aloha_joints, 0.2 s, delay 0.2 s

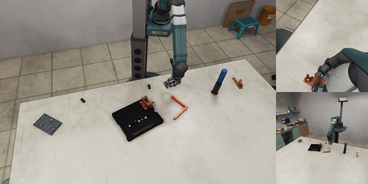R joints 75 55 82 60 -87, 151 -483 71, -64 9 -76, 74 32 -59, 10, tips 15 35 124, 23 60 125, 6 59 125. Torso joints 636. Base. Camera 81 -1397 1047, -9 64 -76, 99 14 0
[1.317, 0.956, 1.425, 1.040, -1.519, 0.10, 0.015, 0.035, 0.124, 0.023, 0.060, 0.125, 0.006, 0.059, 0.125, 0.636, 0.000, 0.000, 0.000]

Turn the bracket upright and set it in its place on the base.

[1.283, 1.000, 1.375, 1.157, -1.745, 0.00, 0.016, 0.045, 0.121, 0.023, 0.055, 0.124, 0.006, 0.054, 0.123, 0.636, 0.000, 0.000, 0.000]
